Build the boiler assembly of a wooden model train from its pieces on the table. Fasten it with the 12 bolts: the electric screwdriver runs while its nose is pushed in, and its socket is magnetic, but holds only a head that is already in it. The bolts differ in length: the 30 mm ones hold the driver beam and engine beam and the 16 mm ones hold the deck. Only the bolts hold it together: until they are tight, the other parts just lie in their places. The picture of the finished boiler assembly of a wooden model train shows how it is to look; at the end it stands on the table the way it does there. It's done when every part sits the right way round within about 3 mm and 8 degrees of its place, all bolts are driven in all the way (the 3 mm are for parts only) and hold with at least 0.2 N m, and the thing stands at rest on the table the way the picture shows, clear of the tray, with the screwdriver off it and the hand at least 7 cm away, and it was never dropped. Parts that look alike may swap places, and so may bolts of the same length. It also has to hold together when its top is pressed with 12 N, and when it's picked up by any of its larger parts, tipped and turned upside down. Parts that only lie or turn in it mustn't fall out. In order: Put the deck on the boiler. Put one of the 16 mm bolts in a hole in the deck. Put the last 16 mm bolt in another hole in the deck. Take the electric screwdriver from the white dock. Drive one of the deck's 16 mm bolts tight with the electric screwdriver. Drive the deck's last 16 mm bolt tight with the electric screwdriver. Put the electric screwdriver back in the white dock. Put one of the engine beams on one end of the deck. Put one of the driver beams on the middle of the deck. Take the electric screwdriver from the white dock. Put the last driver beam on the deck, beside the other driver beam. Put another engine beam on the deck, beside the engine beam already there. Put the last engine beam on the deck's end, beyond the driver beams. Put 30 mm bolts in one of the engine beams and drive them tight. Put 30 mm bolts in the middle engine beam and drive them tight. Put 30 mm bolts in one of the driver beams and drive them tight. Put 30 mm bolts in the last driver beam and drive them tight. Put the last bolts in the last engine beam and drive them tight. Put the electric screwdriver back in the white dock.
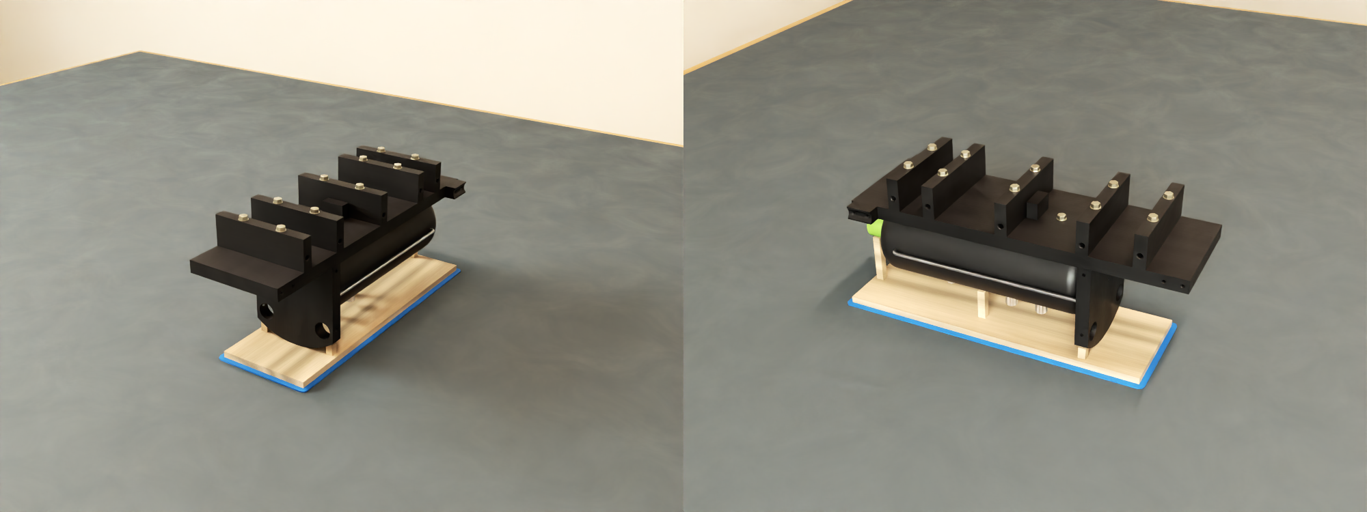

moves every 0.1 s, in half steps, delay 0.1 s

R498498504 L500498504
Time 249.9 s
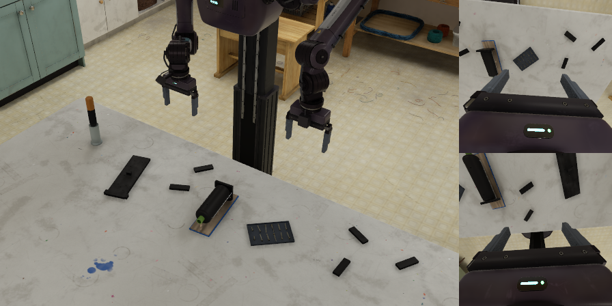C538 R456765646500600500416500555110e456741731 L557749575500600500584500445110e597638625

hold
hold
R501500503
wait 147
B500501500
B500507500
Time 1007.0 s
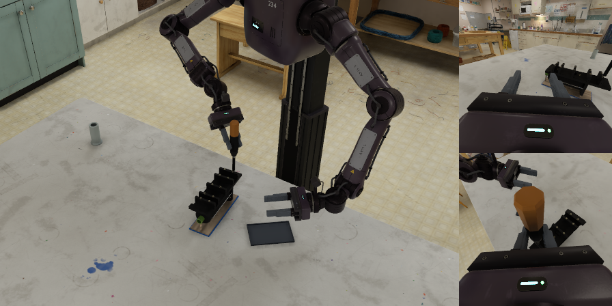C538 R504781613532563429409500459028e445727729 L528796557400508494494505600060e615720590

R494524513
hold
hold
hold
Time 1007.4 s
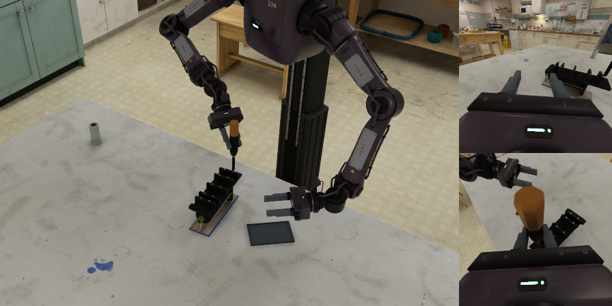C538 R505781613533563429409501459028e445727729 L528796557400508494494505600060e615720590

hold
hold
hold
hold
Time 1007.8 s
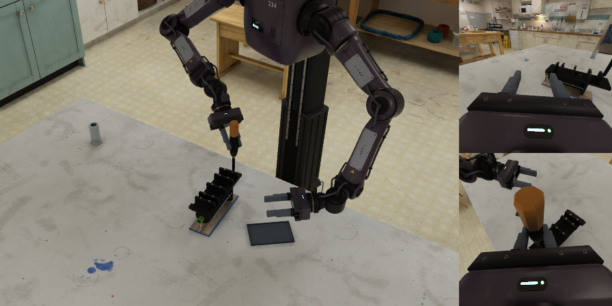C538 R504781613531563429409500459028e445726729 L528796557400508494494505600060e615720590

R500526511
hold
hold
hold
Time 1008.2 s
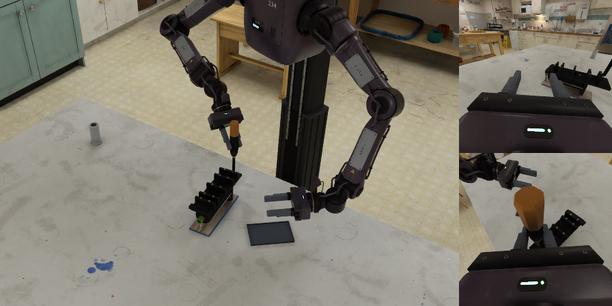C538 R504781612531563429409499459028e445727729 L528796557400508494494505600060e615720590

hold
hold
R498522510
hold
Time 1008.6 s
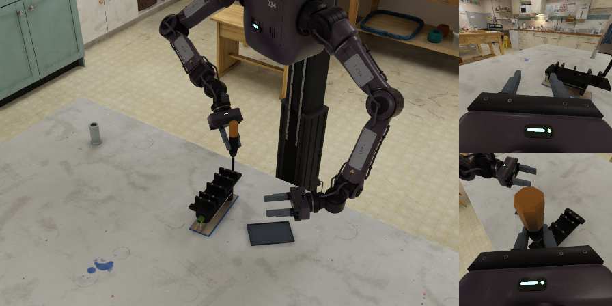C538 R504782613531564430409499459028e445727728 L528796557400508494494505600060e615720590

hold
hold
R498522510
hold
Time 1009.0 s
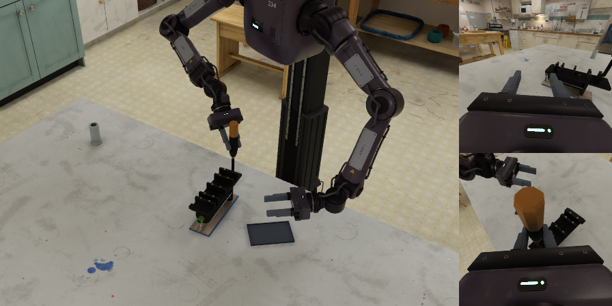C538 R504782613531564430409500459028e445727729 L528796557400508494494505600060e615720590

hold
hold
hold
hold
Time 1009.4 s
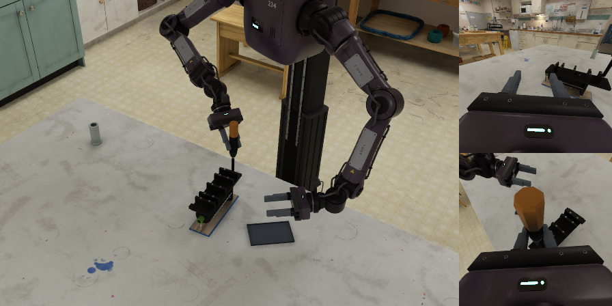C538 R504782613531564430409499459028e445727729 L528796557400508494494505600060e615720590

R498522510
hold
hold
hold
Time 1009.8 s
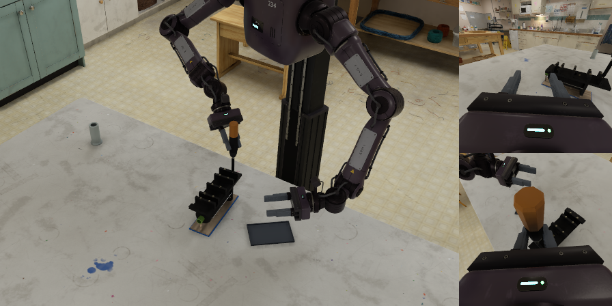C538 R504782613531564429409500459028e445727729 L528796557400508494494505600060e615720590

R500522509
hold
R500522511
R498522510
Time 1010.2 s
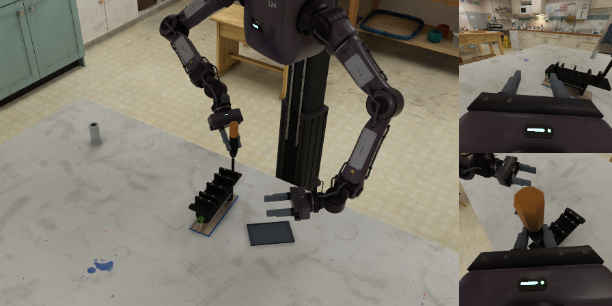C538 R504783613531564430409499459028e446727728 L528796557400508494494505600060e615720590

hold
hold
hold
hold
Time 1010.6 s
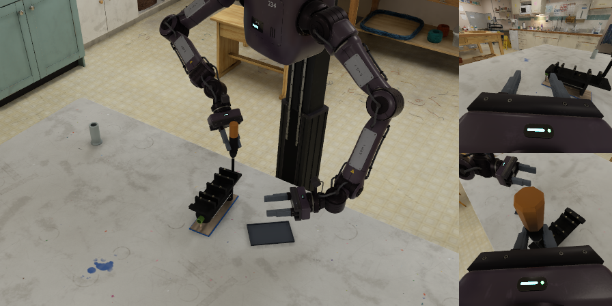C538 R504783613531564430409499459028e446727729 L528796557400508494494505600060e615720590

hold
hold
hold
hold
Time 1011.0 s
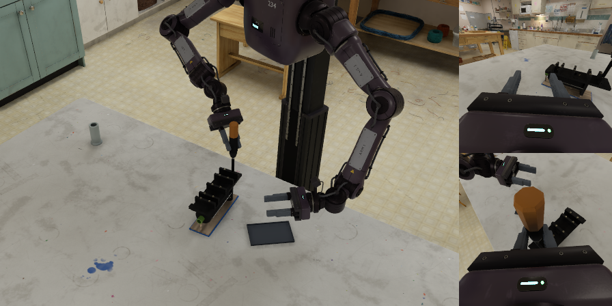C538 R504783613531564430409499459028e446727729 L528796557400508494494505600060e615720590

hold
hold
hold
hold
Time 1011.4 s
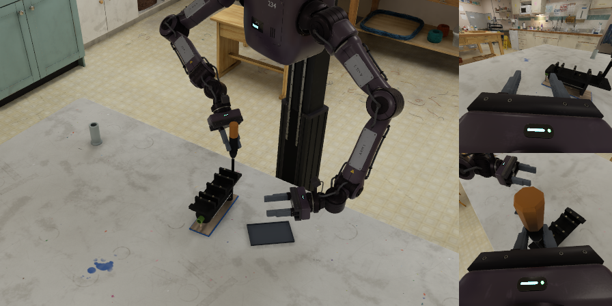C538 R504783613531564430409499459028e446727729 L528796557400508494494505600060e615720590

hold
R500520511
hold
hold
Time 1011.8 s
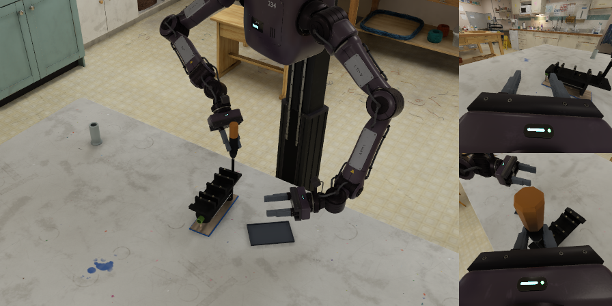C538 R504783613531564429409499459028e446727729 L528796557400508494494505600060e615720590

R498520510
hold
hold
hold
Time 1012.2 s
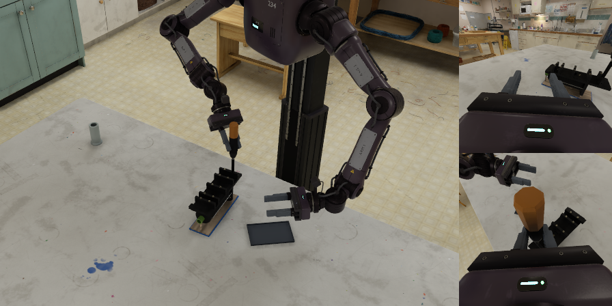C538 R504783613531564429409499459027e446727729 L528796557400508494494505600060e615720590

hold
hold
hold
hold
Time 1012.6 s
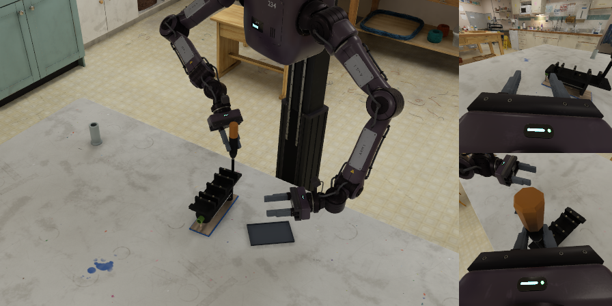C538 R504783613531564430409499459028e446727729 L528796557400508494494505600060e615720590

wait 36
R500516509
R499508506
R500500504
R501492503
R502486505
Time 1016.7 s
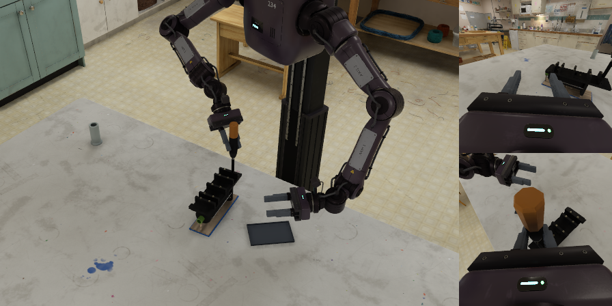C538 R504782613531565431409500459028e445727728 L528796557400508494494505600060e615720590

R502476505
R501472507
R500484504
hold
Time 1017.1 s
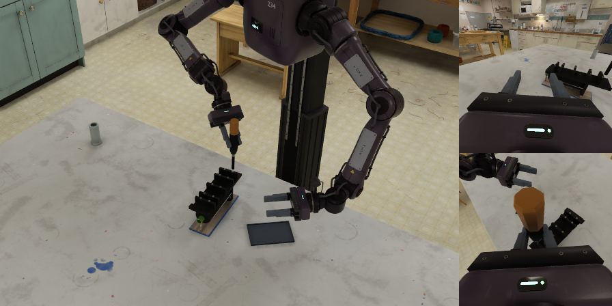C538 R504779613530566432409500459028e445726727 L528796557400508494494505600060e615720590

hold
hold
hold
R500496504
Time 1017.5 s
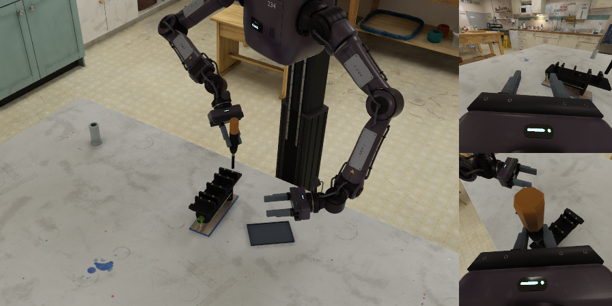C538 R504779613531566432409500459028e445726727 L528796557400508494494505600060e615720590

hold
hold
hold
hold
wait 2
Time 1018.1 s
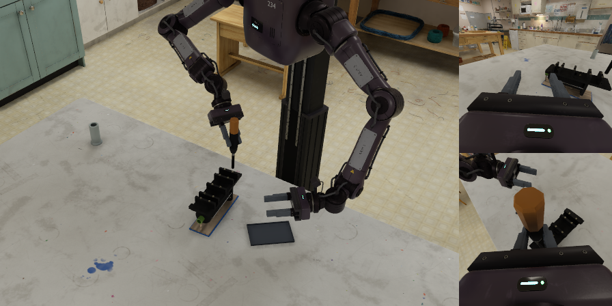C538 R504779613531566432409500459028e445726727 L528796557400508494494505600060e615720590

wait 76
R495496507500502500500
R479492517500510500500
R458486530500518500500
R438480542498526499500e489476559
R423476551498534499500
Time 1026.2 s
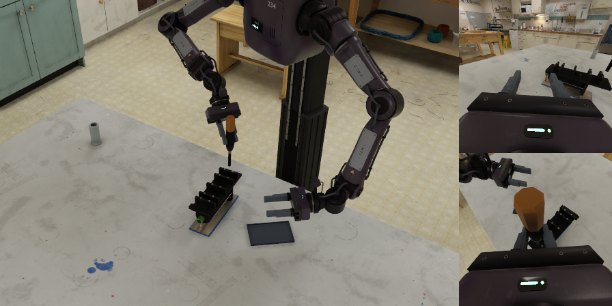C538 R497777617524567429405500468028e443723736 L528796557400508494494505600060e615720590

R418476558500538500500
R415480559500540500500
R413484558499540502500
R411486559499540502500
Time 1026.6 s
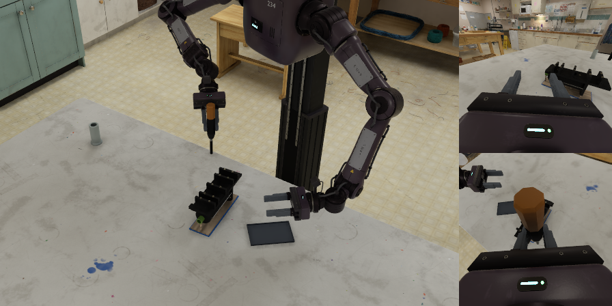C538 R479772629502567425400500497028e444716753 L528796557400508494494505600060e615720590

R412490560498540499500e506458560
R412494562498540499500
R411498563500540500500
R410500565500540500500
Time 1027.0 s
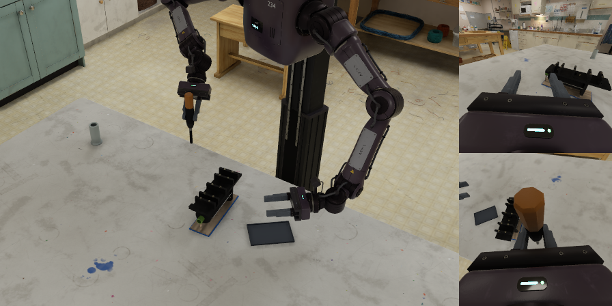C538 R459771642480566428404500528028e446707766 L528796557400508494494505600060e615720590

R410500565499540502500
R412500566499540502500
R412502566500540500500
R410504565500540500500
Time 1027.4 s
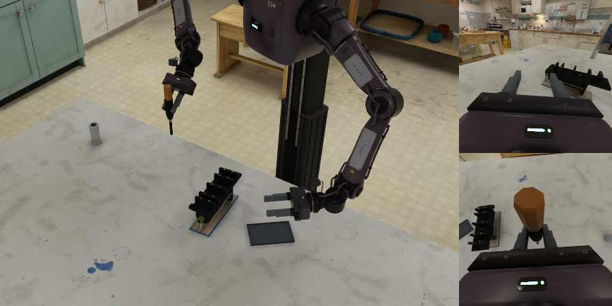C538 R439772656459566437417500555028e449699774 L528796557400508494494505600060e615720590

R413508564500538500500
R414510567499540502500
R416510568499540502500
R417516570502540501500
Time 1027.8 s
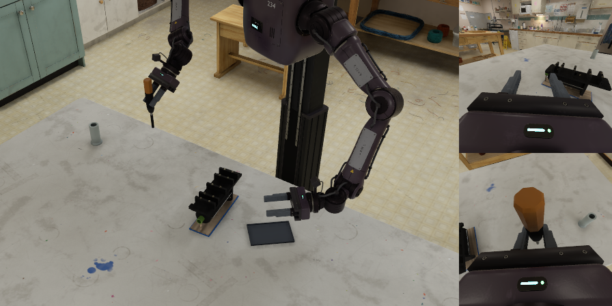C538 R419774671442566453437501578028e451695778 L528796557400508494494505600060e615720590

R417520568502538501500
R422520564500538500500
R428522560500536500500e493504490
R441518550499530502500
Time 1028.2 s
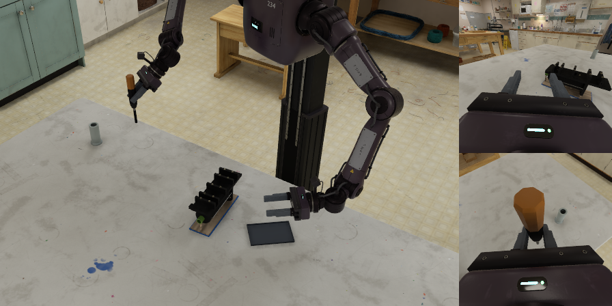C538 R401779685431567472463500593028e450695777 L528796557400508494494505600060e615720590

R458512536499520502500
R477508523500512500500
R491502509
R501498503500502500500
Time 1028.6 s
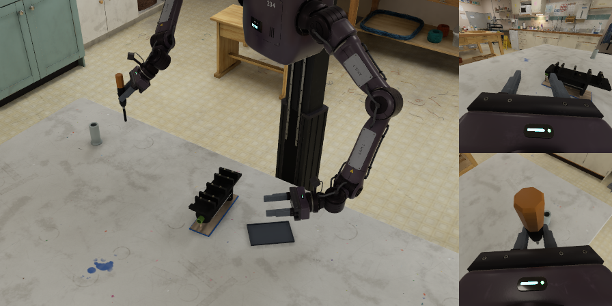C538 R392782692427566481476501597028e450696776 L528796557400508494494505600060e615720590

hold
hold
hold
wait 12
R495498502
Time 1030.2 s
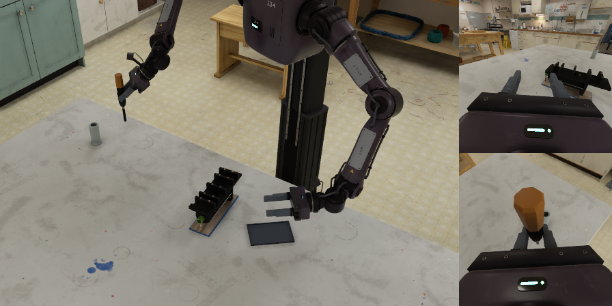C538 R392782692427566482476500597028e450696776 L528796557400508494494505600060e615720590

R477498503
R453496503501500503500
R434496506
R422496507
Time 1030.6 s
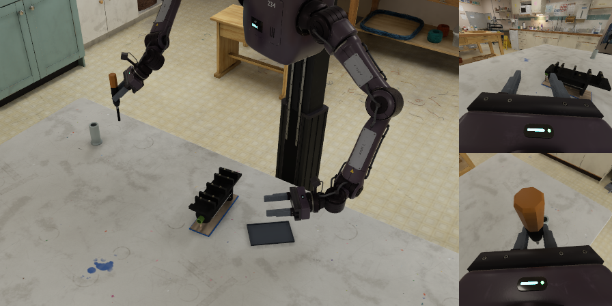C538 R383782692427566482476499597028e449698774 L528796557400508494494505600060e615720590

R415496509499500502500
R420498508
R426498509499500502500
R444506508
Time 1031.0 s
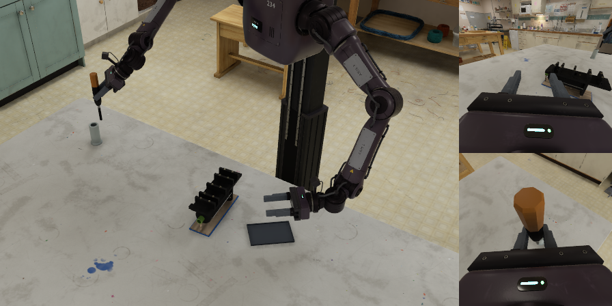C538 R364782694426565482476500597028e446701770 L528796557401508494494505600060e615720590

R469520506e490514478
R490530502
R500536500
R505546502
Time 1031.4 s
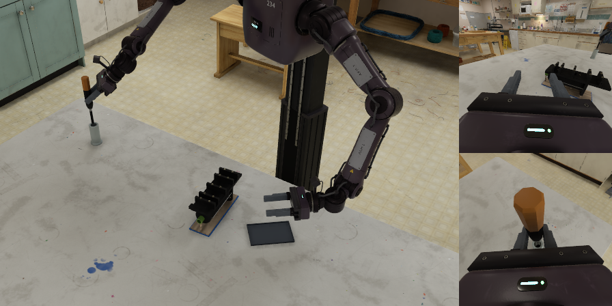C538 R359789695426565482476500597028e445704766 L528796557401508494494505600060e615720590

R505556502
R504556502
R504546502
R504526502
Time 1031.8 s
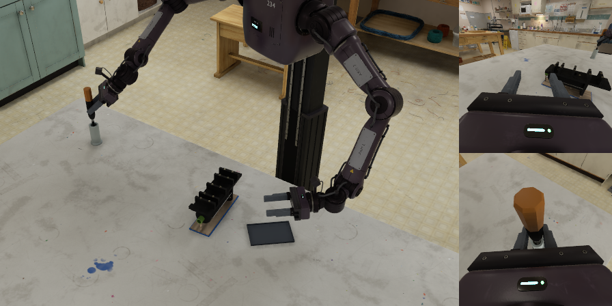C538 R360801695426565482476500597028e445711762 L528796557401508494494505600060e615720590

R504508502
hold
hold
hold
hold
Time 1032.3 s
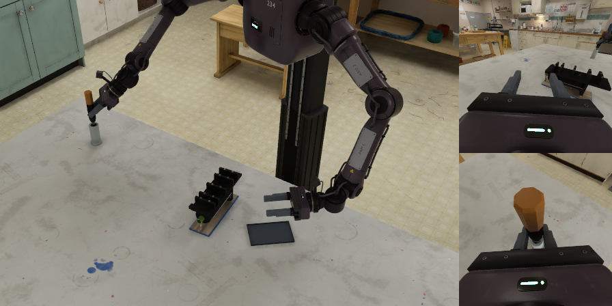C538 R360803695426565482476500597028e445712761 L528796557400508494494505600060e615720590

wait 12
R502504501
R503516499499500502500
R503524499
R502524501
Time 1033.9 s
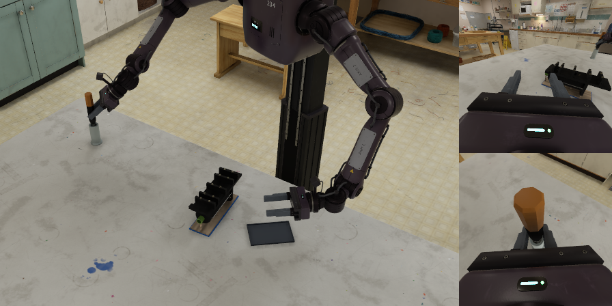C538 R360806694426565482476500597028e446714759 L528796557401508494494505600060e615720590

R502516501
R504512502e496504489
hold
R501502503
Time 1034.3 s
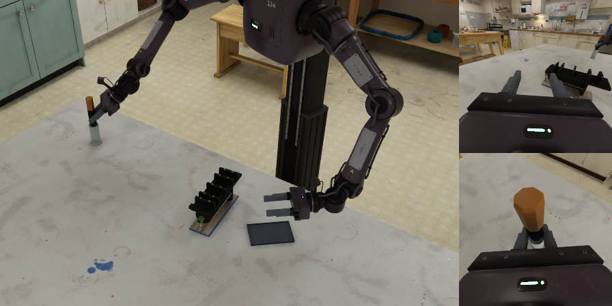C538 R360809694426564482476500597028e445715758 L528796557400508494494505600060e615720590

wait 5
R499504502500500500534
hold
hold
hold
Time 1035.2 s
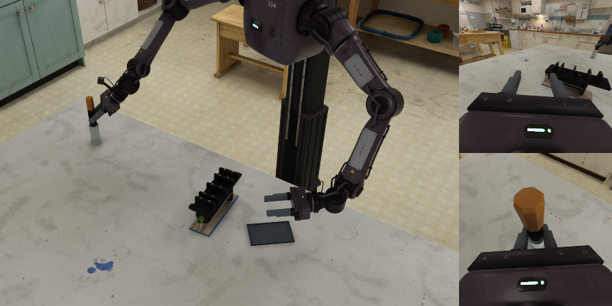C538 R360809694426564482476500597028e445715758 L528796557400508494494505600060e615720590

hold
hold
hold
R504498502
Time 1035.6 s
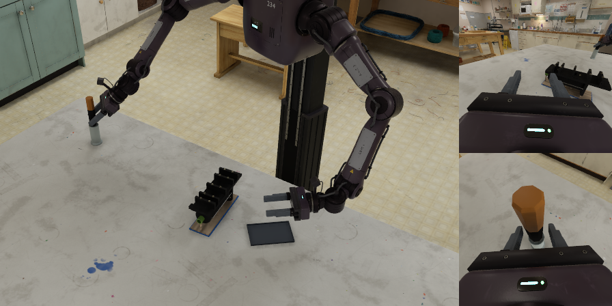C538 R359810694426564482476500597062e445716757 L528796557401508494494505600060e615720590

hold
hold
hold
hold
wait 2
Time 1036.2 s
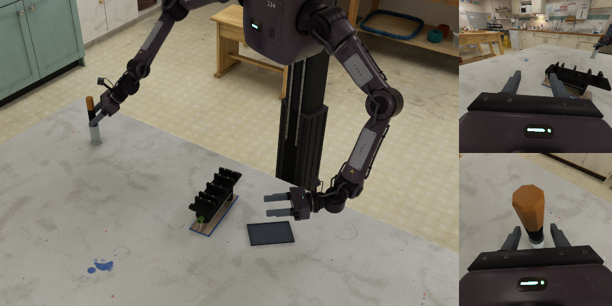C538 R360810694426564482476500597062e445716757 L528796557400508494494505600060e615720590

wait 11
R509494504
R522486505
R535480509
R546474516
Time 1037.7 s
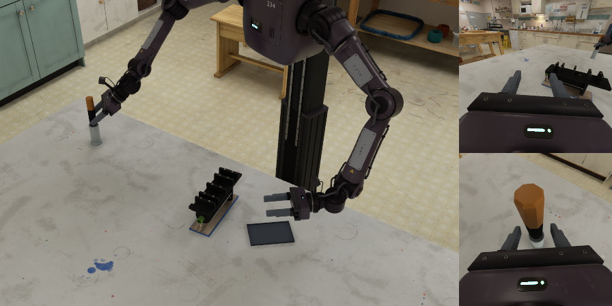C538 R363808695426564482476500597062e446713761 L528796557400508494494505600060e615720590

R544476515
R533480510
R520488504
hold
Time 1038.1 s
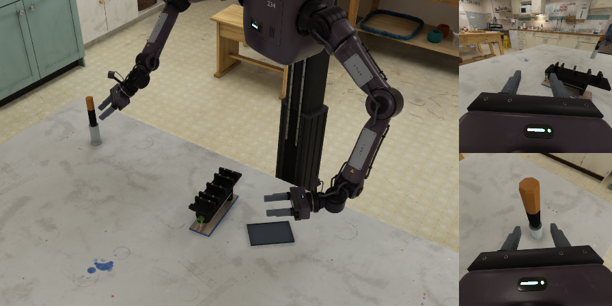C538 R371803697426564482476500597062e447709767 L528796557400508494494505600060e615720590

hold
hold
hold
hold
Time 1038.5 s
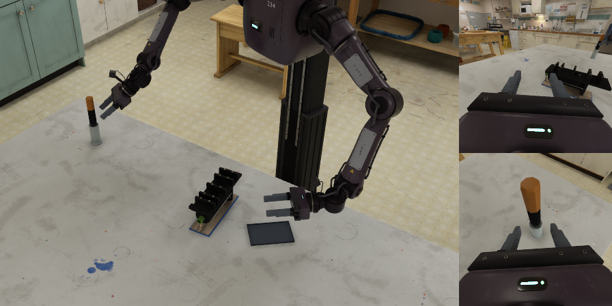C538 R371803697426564482476500597062e447709767 L528796557400508494494505600060e615720590

hold
hold
hold
hold
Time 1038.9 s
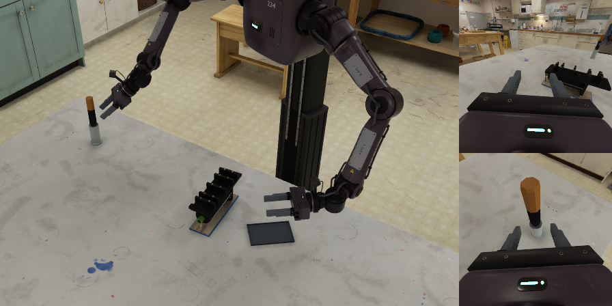C538 R371803697426564482476500597062e447709767 L528796557400508494494505600060e615720590

hold
hold
hold
hold
